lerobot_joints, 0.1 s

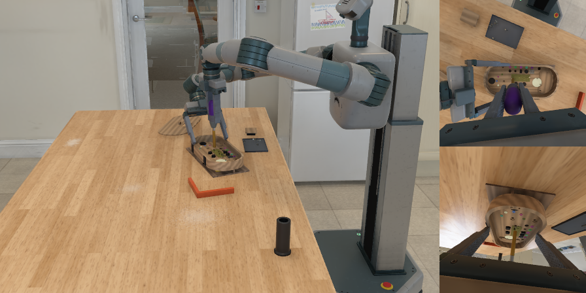R joints 77 33 -82 84 -60 68 113, 620 -32 828, -24 67 -70, -94 -34 0, 128. L joints 110 13 -106 90 -68 78 -79, 602 -7 921, -4 -3 -100, -50 87 0, 34. Torso joints 586. Base. Camera 646 1947 1562, -3 -93 -36, -100 4 -1
{"right_j1.pos": 77.0, "right_j2.pos": 32.9, "right_j3.pos": -82.0, "right_j4.pos": 84.4, "right_j5.pos": -59.9, "right_j6.pos": 68.3, "right_j7.pos": 112.6, "right_grip.pos": 100, "left_j1.pos": 109.7, "left_j2.pos": 13.2, "left_j3.pos": -106.5, "left_j4.pos": 89.7, "left_j5.pos": -68.1, "left_j6.pos": 78.1, "left_j7.pos": -78.5, "left_grip.pos": 27, "t1.pos": 586.2, "forward.pos": 0.0, "left.pos": 0.0, "turn_left.pos": 0.0}

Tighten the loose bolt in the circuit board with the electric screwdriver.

{"right_j1.pos": 76.9, "right_j2.pos": 32.9, "right_j3.pos": -82.0, "right_j4.pos": 84.3, "right_j5.pos": -60.0, "right_j6.pos": 68.3, "right_j7.pos": 112.6, "right_grip.pos": 100, "left_j1.pos": 111.7, "left_j2.pos": 16.9, "left_j3.pos": -106.8, "left_j4.pos": 94.2, "left_j5.pos": -67.3, "left_j6.pos": 78.1, "left_j7.pos": -78.2, "left_grip.pos": 19, "t1.pos": 587.3, "forward.pos": -0.1, "left.pos": 0.0, "turn_left.pos": 0.0}
